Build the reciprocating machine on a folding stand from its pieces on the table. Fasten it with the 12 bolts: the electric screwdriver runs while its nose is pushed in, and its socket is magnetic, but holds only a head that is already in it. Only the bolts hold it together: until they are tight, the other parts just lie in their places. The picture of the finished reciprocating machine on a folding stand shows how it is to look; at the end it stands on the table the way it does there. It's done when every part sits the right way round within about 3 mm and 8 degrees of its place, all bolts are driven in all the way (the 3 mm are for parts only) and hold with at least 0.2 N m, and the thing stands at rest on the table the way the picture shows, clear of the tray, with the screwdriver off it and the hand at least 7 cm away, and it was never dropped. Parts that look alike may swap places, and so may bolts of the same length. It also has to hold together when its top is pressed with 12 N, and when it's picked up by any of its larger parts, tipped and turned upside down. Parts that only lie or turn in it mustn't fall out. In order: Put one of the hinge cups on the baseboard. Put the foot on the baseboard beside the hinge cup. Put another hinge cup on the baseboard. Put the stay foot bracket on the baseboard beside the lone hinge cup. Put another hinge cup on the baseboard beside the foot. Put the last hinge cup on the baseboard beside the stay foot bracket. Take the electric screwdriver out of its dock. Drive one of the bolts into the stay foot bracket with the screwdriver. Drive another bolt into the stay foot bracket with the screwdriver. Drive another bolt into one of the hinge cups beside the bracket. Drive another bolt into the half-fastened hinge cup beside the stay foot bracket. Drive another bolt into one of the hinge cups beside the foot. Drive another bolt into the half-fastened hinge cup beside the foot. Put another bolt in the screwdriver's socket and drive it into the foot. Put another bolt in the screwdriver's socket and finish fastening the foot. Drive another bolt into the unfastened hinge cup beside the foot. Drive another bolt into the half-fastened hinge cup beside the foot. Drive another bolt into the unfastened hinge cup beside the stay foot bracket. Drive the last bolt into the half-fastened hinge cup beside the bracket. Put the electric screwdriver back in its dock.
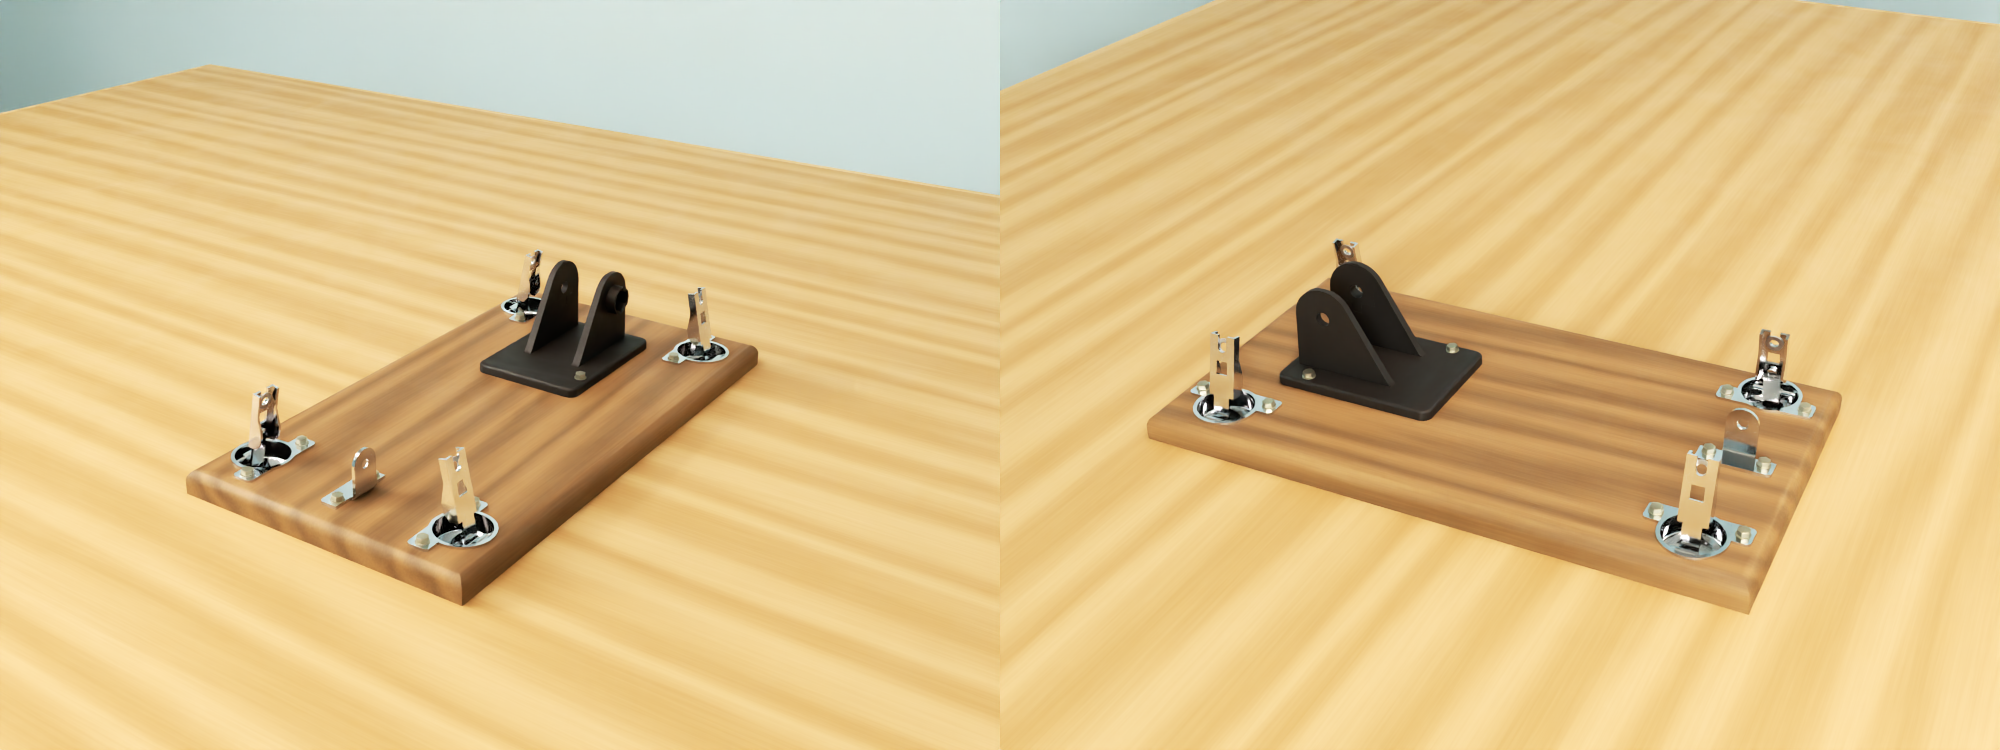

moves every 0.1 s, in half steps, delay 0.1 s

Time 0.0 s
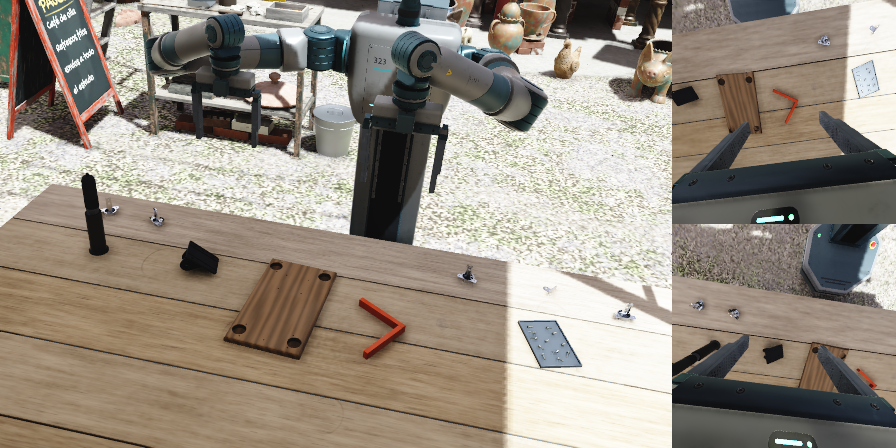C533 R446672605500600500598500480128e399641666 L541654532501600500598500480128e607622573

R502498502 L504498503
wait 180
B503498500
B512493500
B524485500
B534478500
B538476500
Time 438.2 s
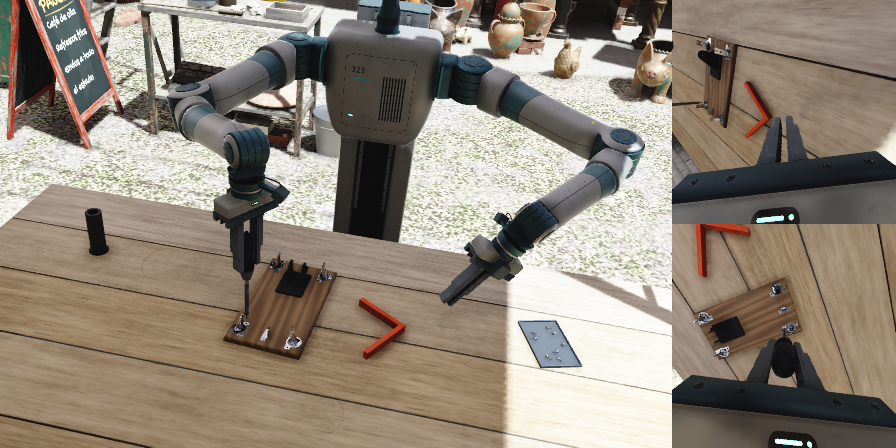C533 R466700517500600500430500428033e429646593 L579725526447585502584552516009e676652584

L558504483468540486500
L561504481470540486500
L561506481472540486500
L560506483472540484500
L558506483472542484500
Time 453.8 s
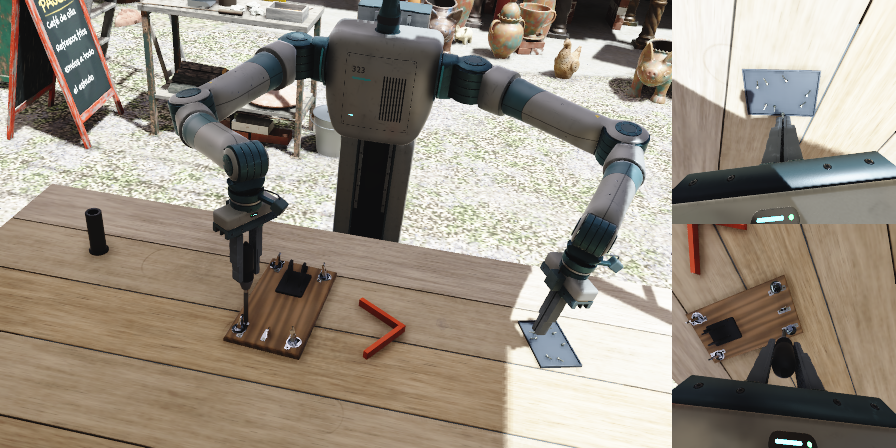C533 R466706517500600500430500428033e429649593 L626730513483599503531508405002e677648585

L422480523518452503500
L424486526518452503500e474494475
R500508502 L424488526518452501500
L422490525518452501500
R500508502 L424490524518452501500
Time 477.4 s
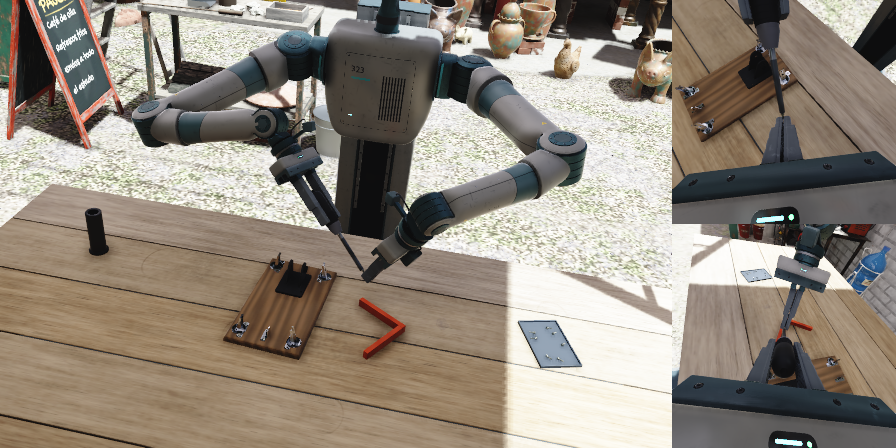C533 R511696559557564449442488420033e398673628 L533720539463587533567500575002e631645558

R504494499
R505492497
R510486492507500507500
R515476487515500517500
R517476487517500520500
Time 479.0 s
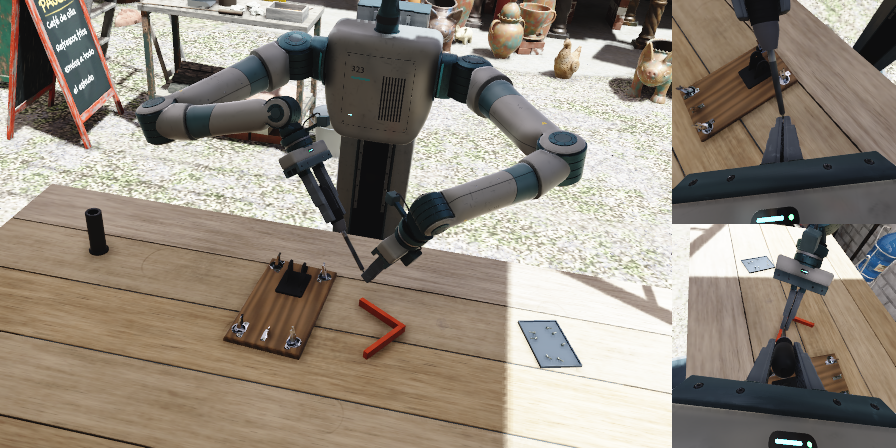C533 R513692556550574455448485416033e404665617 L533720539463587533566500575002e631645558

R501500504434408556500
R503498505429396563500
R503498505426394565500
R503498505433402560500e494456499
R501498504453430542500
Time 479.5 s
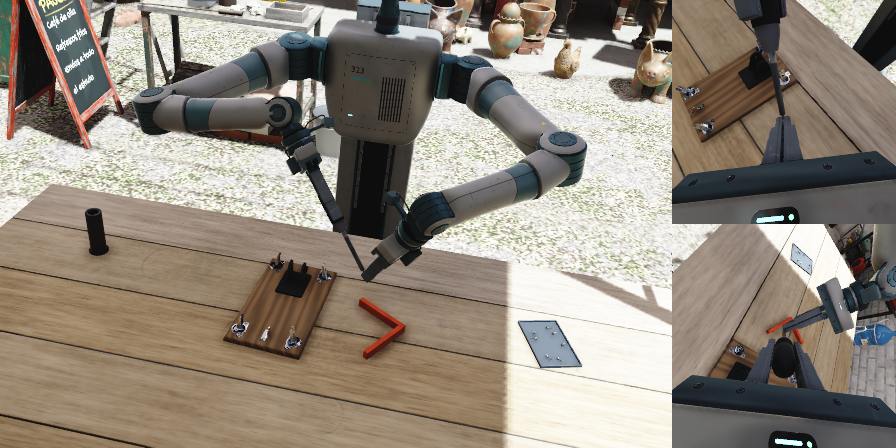C533 R514693556550574454521439424033e402657617 L533720539463587533567500575001e631645558

hold
hold
hold
hold
hold
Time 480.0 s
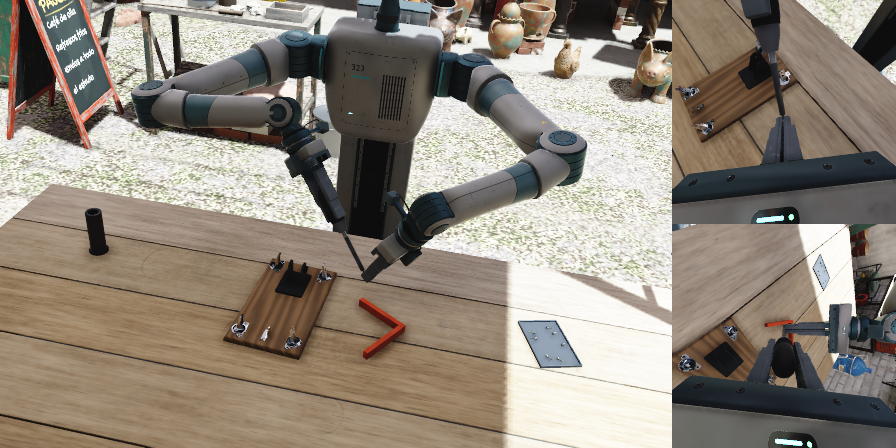C533 R514692556550574455539434436033e402655617 L533720539463587533567500575002e631645558

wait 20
L500498502500500500514
L500498502500500500509
hold
hold
hold
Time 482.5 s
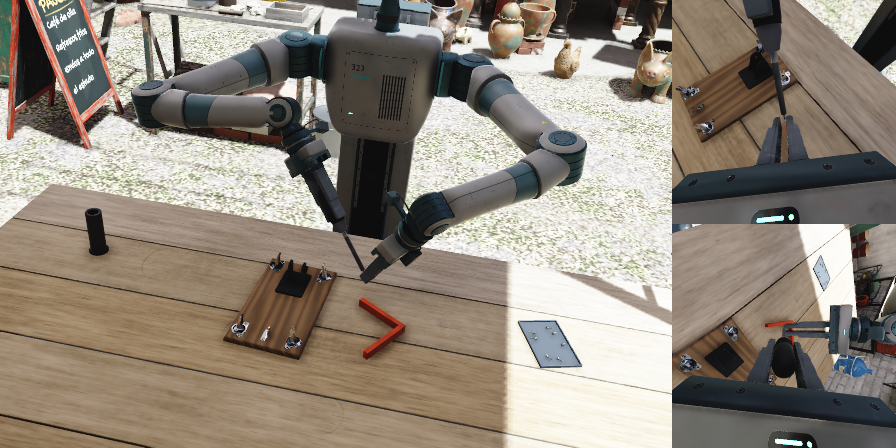C533 R514693557550574455539434436033e402655617 L533720539463587533567500575011e631645558

hold
L502498502
L504496501
R499494504 L511492498
R495490507500500502500 L526488493498498498500
R486484511503500505500 L545486488497494493500
R468476516508500512500 L576492488496486487500
R451472519515500519500 L604500488495480483500
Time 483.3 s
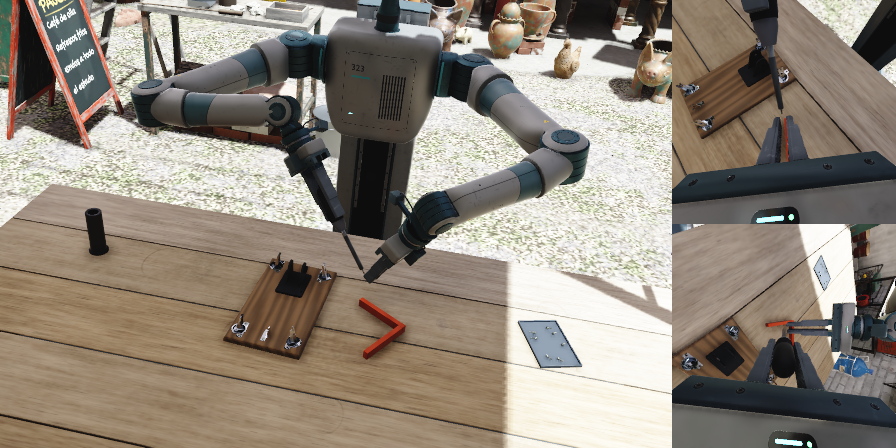C533 R512691557549575456540435435033e401652618 L537719538464588532565500576011e635643559

R437470522523500527500 L627508488492476478500e578472529
R428472523528500532500 L641514487490472476503
R424476524532500535500 L647516488491470474500
R422480522534500537500 L649516486491468474496e583474545
R423484520533500539500 L651516489489468475500
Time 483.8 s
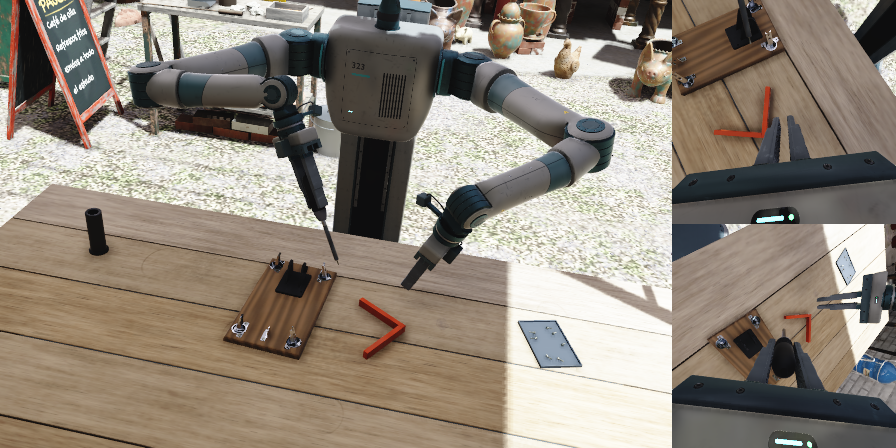C533 R500687561534589470551456426033e401639616 L562721535473594521550495586014e652638566

R423488520533500539500 L651516489489468475500
R425498520533500539500 L653520491488468477500
R429508519532500537500 L652520493486468477500e576490558
R438526514528500532500 L650520493486468479500
R451544513523500527500e523506476 L648520494486468479500
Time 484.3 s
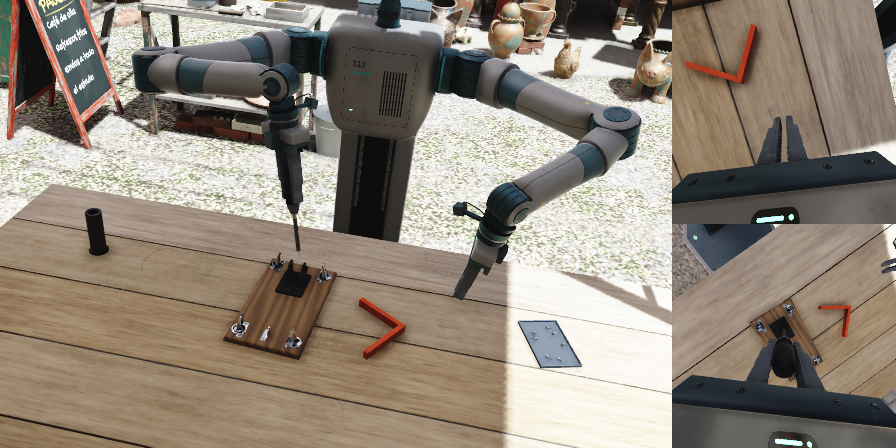C533 R485687565510599491558487420033e406632612 L592725532484598508530497595009e669635578

R467558510515500517500 L648516492486468479500
R482564511 L650516493483466480500
R490558510503500505500 L651518491481466480500
R494542509 L646518492481466482500
R497522506 L642520493481468484500
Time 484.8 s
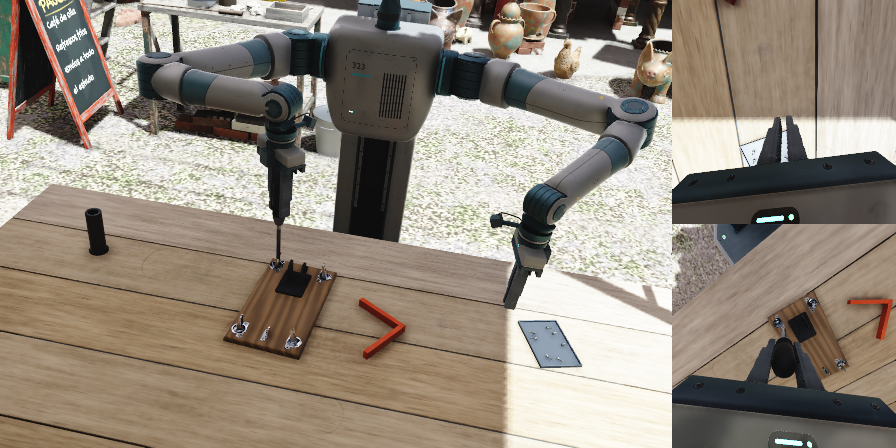C533 R480698566500600500559500419033e407636610 L621729530497600495507505600009e683636591

R499510504 L629524495483472484500
L605530496486478489500
L574534496489484492500
L543532498
L520526500
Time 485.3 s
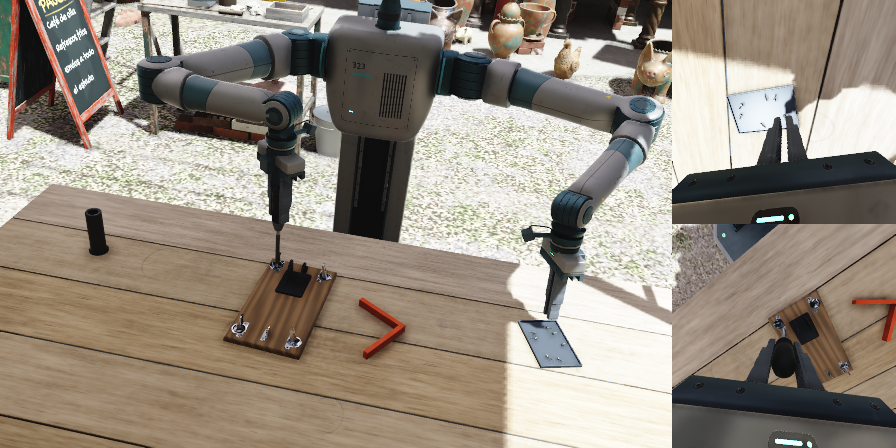C533 R480700566500600500559500419033e407637610 L643735529506599486492515599009e690639600

L508514502498498498500
L502506502
hold
hold
hold
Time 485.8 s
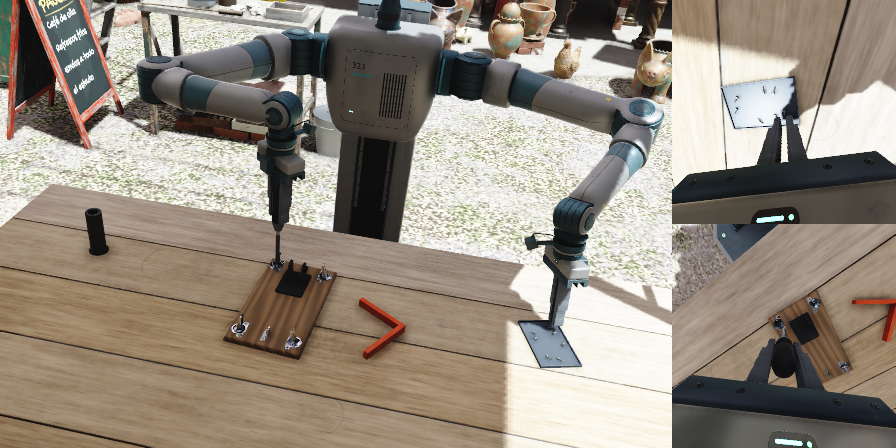C533 R480700566500600500559500419033e407637610 L644738528507599485491516598009e690640600

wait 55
L500498502
R497502504 L500502502500504500500
R497506504 L499508504500508500500
R499510504 L499514504500508500500
R500510502 L500516502
R500508502 L500516502
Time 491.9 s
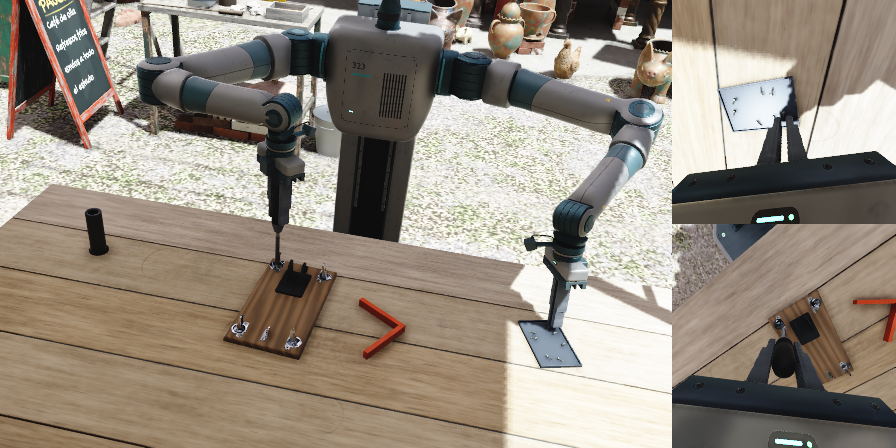C533 R480702566500600500559500419033e407638610 L645740529507599485494515599009e690641600

R498508502 L500514502
R498506502
R498506502
hold
L500498502
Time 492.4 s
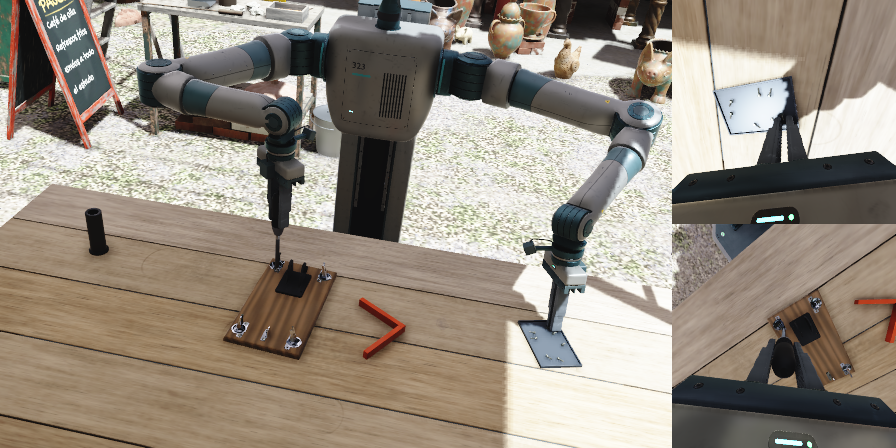C533 R480704566500600500559500419033e407639610 L645742529506599485494516599009e690641600

hold
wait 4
R500498502 L500498502500500500503
R500502502 L500498502500500500503
R502504500 L499500504500500500495
R502504502 L499500506502500500500
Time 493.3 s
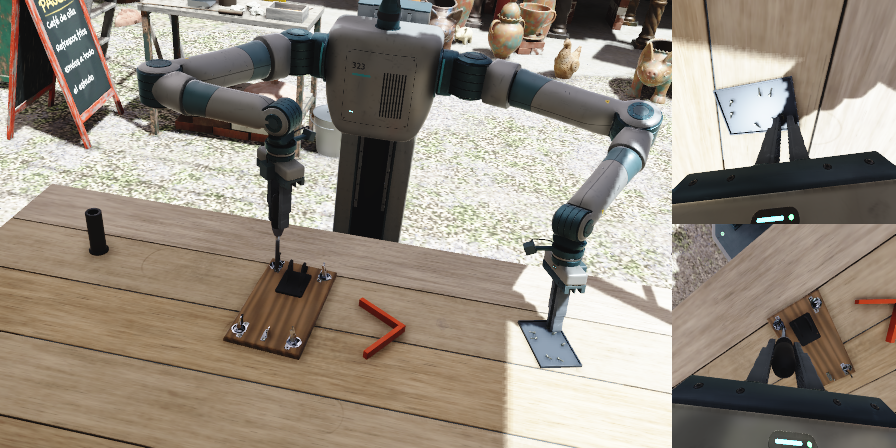C533 R480704566500600500559500419033e407639610 L645742529506599485494515599003e690641600

R501502504 L499500506508500500500
R499500506 L501500506522500500500
R495500505 L499500506530500502500
L497500504526502501500
R496500501 L498500502514500501495
